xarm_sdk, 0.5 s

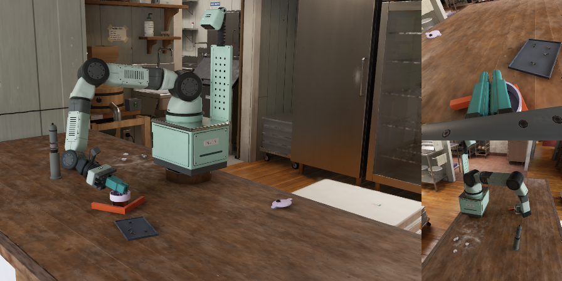R 397 130 74, -32 90 -30, 94 34 -1, 6. Camera 1214 1442 597, -66 -71 -23, -74 68 1
arm.set_servo_cartesian([397.4, 129.8, 73.9, -178.9, -72.8, 108.6])
arm.set_gripper_position(56)

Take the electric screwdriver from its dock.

arm.set_servo_cartesian([397.4, 129.8, 74.8, -178.8, -72.8, 108.6])
arm.set_gripper_position(102)
